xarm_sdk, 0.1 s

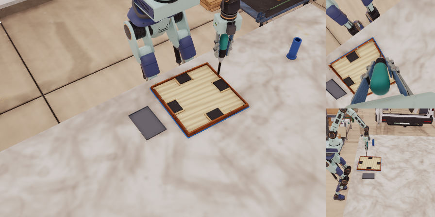R 456 3 156, -1 0 -100, 31 95 0, 35. Base. Camera 1214 -796 1099, -53 34 -78, 56 83 -1
arm.set_servo_cartesian([456.5, 3.2, 156.0, -179.8, -0.5, 161.8])
arm.set_gripper_position(215)
base.move(0.0, 0.0, 0.0)

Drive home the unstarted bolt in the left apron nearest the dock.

arm.set_servo_cartesian([455.3, 3.4, 191.0, -179.7, -0.4, 161.7])
arm.set_gripper_position(1)
base.move(0.0, -0.1, 0.0)
